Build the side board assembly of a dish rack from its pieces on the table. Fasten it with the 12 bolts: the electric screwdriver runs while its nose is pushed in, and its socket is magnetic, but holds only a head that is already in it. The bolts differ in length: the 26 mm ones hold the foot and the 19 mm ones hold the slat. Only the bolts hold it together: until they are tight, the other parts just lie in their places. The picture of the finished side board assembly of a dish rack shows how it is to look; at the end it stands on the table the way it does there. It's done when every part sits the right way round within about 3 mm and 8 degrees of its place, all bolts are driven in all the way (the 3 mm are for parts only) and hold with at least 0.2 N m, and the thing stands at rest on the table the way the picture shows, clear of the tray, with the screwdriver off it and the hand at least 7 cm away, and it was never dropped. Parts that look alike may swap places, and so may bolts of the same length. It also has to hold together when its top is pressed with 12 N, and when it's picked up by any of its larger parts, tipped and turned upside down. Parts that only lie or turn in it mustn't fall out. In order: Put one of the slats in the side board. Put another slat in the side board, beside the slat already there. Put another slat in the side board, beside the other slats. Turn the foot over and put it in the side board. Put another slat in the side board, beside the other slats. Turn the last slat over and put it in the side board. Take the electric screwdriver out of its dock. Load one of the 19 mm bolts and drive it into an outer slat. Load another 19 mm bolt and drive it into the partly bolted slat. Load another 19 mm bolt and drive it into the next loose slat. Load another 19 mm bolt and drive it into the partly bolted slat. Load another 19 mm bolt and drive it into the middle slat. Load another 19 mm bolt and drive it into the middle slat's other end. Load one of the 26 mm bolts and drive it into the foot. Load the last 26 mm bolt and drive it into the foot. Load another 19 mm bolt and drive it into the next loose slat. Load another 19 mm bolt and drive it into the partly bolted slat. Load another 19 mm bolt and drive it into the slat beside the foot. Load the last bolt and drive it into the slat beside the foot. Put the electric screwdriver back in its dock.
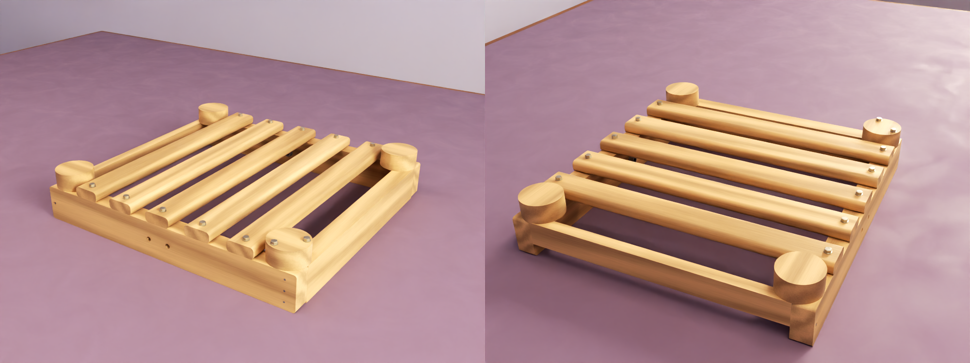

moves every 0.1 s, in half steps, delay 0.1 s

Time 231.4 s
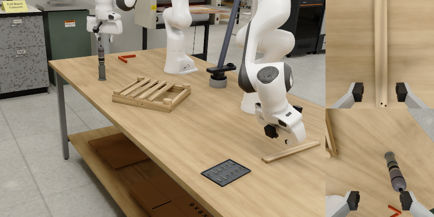C522 R422603739500600500406500533058e512498797 L610647538536591521550500413046e600512606

L500546494
L498546496500498500500
L500536497
L498526499
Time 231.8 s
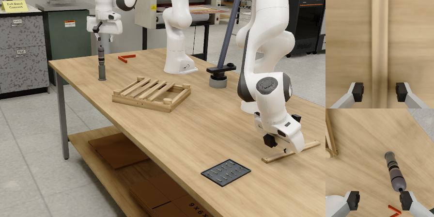C522 R422603739500600500406500533058e512498797 L610656537536591522551500414046e597518600

L500520500
L500516500
L500514500
L498510499
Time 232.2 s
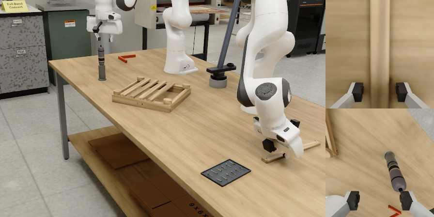C522 R422603739500600500406500533058e512498797 L610659537536591522551500414046e596520598

L500508500
hold
L500502500
L500502500500500500460
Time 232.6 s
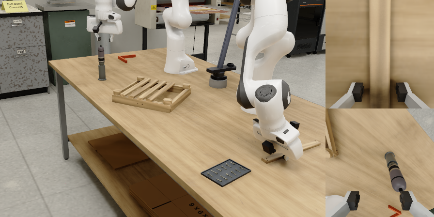C522 R422603739500600500406500533058e512498797 L609661537536591522551500414046e596521597

L500502500500500500460
L500500500500500500460
hold
L500500500500500500468
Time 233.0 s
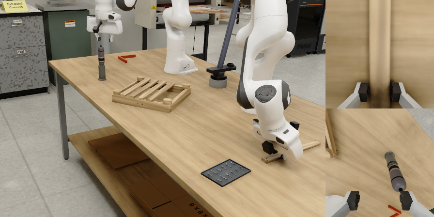C522 R422603739500600500406500533058e512498797 L609661537536591522551500414028e596521597

L500500500
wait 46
R504500498500500497500 L500496500
R512502492495500493500 L500490500
R527506484489502485488 L499480502
R548510472484506473500 L493468508503500500500
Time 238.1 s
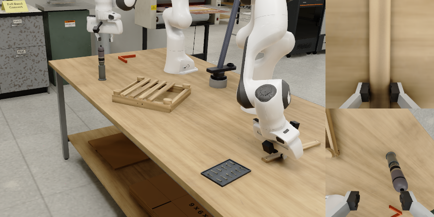C522 R423603738502600499406502533058e512498797 L609660537536591522551500414028e596520598

R565510461477508462500 L483456517506498502500
R582512452471508454500 L467450532510498506500
R593514448468508448500 L451450547515496507500
R598516445469508447500 L436452561519496511500
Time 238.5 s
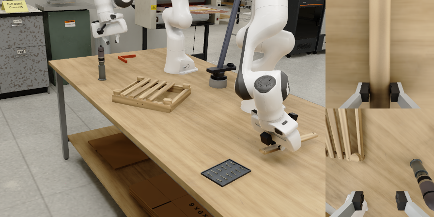C522 R436605731526595483411531535046e511499796 L606652541534591525552504415028e598515604

R595514445471510445500 L426456571522496514500
R595512445470508443500 L425458575524496515500
R594514446470508443500 L422462578525496514500
R593512448470506443500 L422466575524494515500
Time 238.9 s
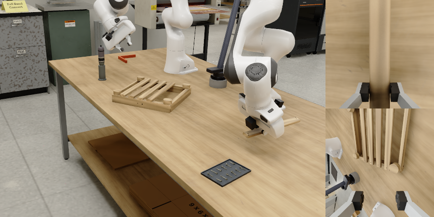C522 R458608718561568460437572527046e505500792 L590641557524588540553523419028e600507615

R591512447472506441500 L420468577525494517500
R591512447472504441500 L422468578524494518500
R587512448473504445500 L421466579524494518500
R577510453477504451500 L421468579524494518500
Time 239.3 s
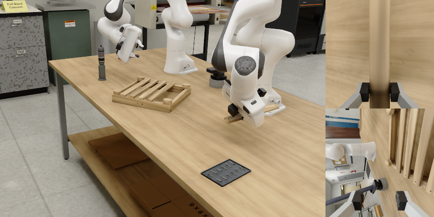C522 R477611707580530447472595512046e494505785 L574634573512583555552542426028e600504621

R561508463481502457500 L419470578524494518500
R542506476486502470500 L419472578524494518500
R526504485492502482500 L420474577521494518500
L419476578521492518500
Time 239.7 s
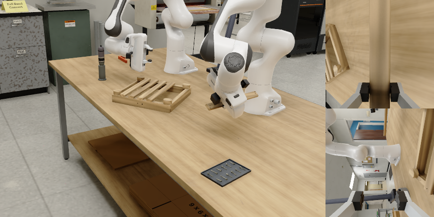C522 R489612700583502444498600501046e486511779 L557628589500573568549559436028e599503626

R501500498500500497500 L419476578523492520500
L419476578523492520500
L418476577523492520500
L419478578521492521500
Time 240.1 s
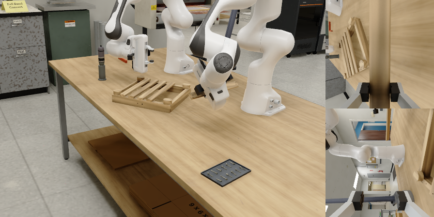C522 R489612699583500444500600500046e486511779 L542624603489563576543572446028e598502628

L421478579521492521500
L421478579520492520500
L420480577520490520500
L420482577520490520500
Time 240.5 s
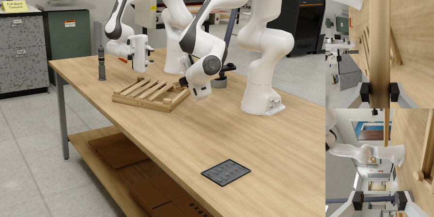C522 R489612699583500444500600500046e486511779 L526619620477549584535585460028e595503630

L419482575520490520500
L418482577520490520500
L419484578520488520500
L421486579520488520500
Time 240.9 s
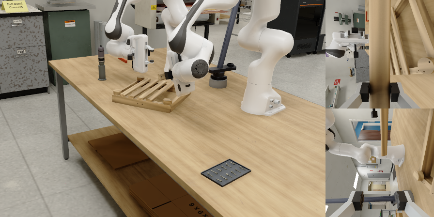C522 R489612699583500444500600500046e486511779 L509615635466533588524593474028e590504630

L420490577520488520500
L419494578520488520500
L423496576520488520500
L428496570517488517500e458528482
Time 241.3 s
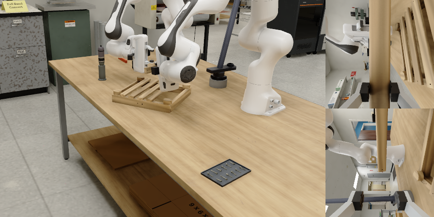C522 R489612699583500444500600500046e486511779 L492613652456515588512599489028e582508629

L440498557514490515500
L457500540509492511500
L473500525506494505500
L488500511
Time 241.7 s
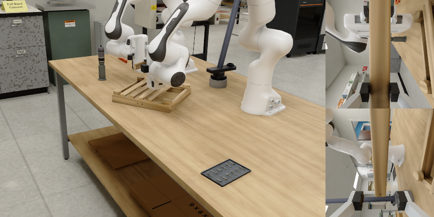C522 R489612699583500444500600500046e486511779 L480612664450501586501600499028e574513626

hold
hold
hold
hold
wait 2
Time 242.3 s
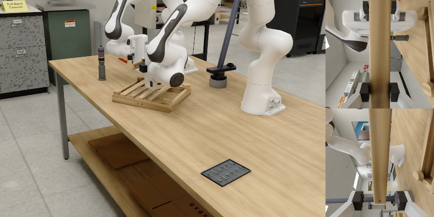C522 R489612699583500444500600500046e486511779 L478612665448500586500600500028e573514626

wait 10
R503500500
R508502497
R515502492
R526500485
R534498479498502499500
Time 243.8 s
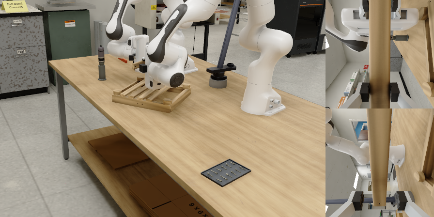C522 R493612698583500444500600500046e487511778 L478612665448500586500600500028e573514626

R535498478
R530500481
R522500487
R512502492
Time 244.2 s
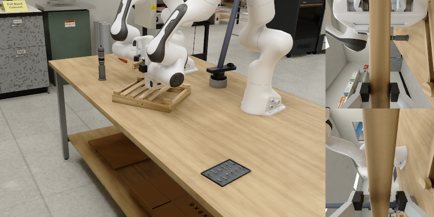C522 R499612694583499444501600499046e488510776 L478612665448500586500600500028e573514626

hold
hold
R500500500500500500460
R500500500500500500460
R500500500500500500460
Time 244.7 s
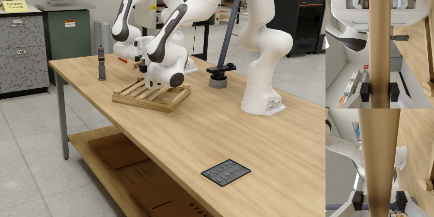C522 R499612693582499443501600499041e489511776 L478612665448500586500600500028e573514626

R500500500500500500460
R500500500500500500472
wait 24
L500500500500500500518
hold
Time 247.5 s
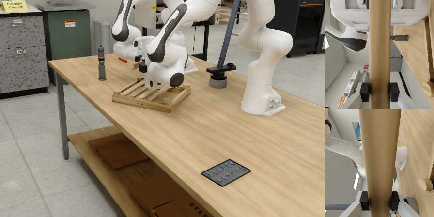C522 R499612693582499443501600499028e489511776 L478612665448500586500600500028e573514626

hold
hold
R499498502500500503500 L501500496
R496494505502500504500 L506500490
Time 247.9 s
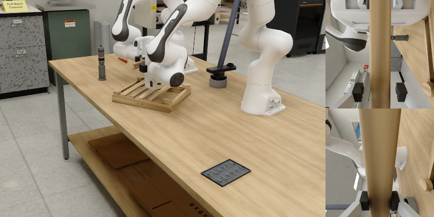C522 R499612693582499443501600499028e489510776 L478612665448500586500600500046e573514626

R499486504507500514500 L512500476
R504474501513500525500 L521500463
R515468497520498538500 L533500447499500492468
R526470494526498552500 L541502432497500482500
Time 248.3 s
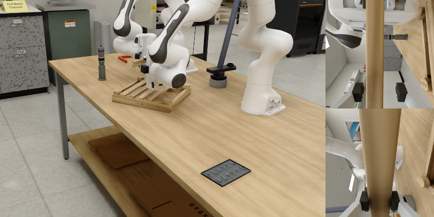C522 R499610694582509444492600504028e495506780 L481612661448500586500600500046e575513625

R533482489531496562500 L545502417495498472500
R537502487534496564500 L549504410493498462500
R538524490534496564500 L550506406491496458500
R538540490534494564500 L553512403490494454500
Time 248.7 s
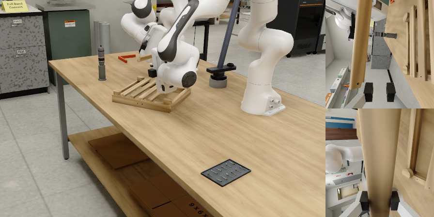C522 R505607692571552453454585525028e517499790 L490613644448513585520598497014e582509626

R535554490534494564500 L551514404490492454500
R533564489533494560500 L550516406490490457500
R530570489531494553500 L548518414490490460500
R528570490524494545500 L544518422492490464500
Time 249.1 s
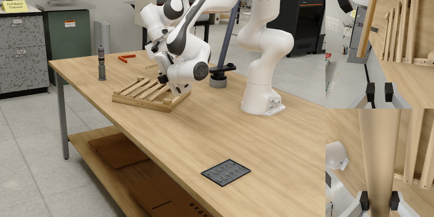C522 R513619690537590476420544541028e521499787 L502616622451537579554584493014e590505628

R523570491520494538500 L539516428491490468500
R522574493519494533500 L541518422490486465500
R521580494519494530500e469532426 L546522410489484461500
R518572497514496523500 L552526400487480460500
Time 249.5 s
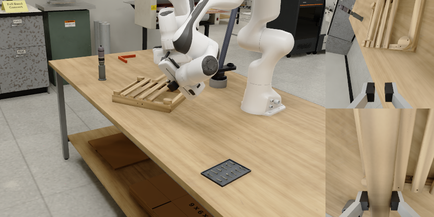C522 R517633689511599493410513542028e514504773 L512620606456554572574567495014e592504626

R513552501510496516500 L555528400487478460500
R506530500505498510500 L555530400486476461500
L555532400484476460500
L555530400483474462500
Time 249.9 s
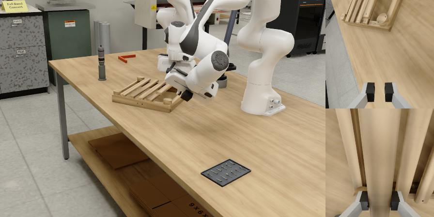C522 R520642688501600500409501541028e513507767 L522625588462569561589546502014e593505624

L554530401483472464500
L553532403482470466500
L551536404481470467500
L551536404479470469500
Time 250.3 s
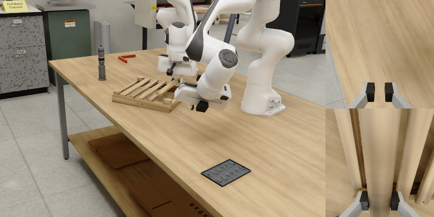C522 R520643688501600500409501541028e513508766 L533631567472584546596522517014e592507619

L553538405480470472500
L551538407478468473500
L551542407477468475500
L550542406476468476500
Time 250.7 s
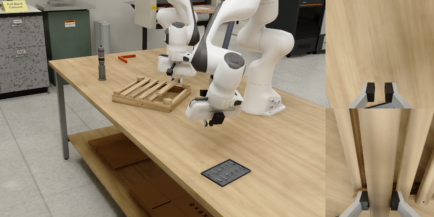C522 R520643688501600500409501541028e513508766 L546640544484595526592504540014e588513611

L551544404477468478500
L548544412477470480500
L544544422478472483500
L532536438481478489500
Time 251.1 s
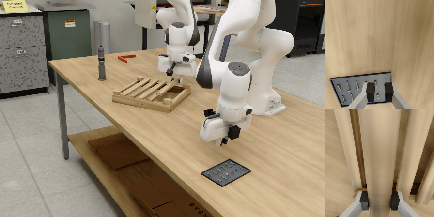C522 R520643688501600500409501541028e513508766 L555648527494599511582499557014e584519606

L521526457485484493500
L511514475491492495500
hold
hold
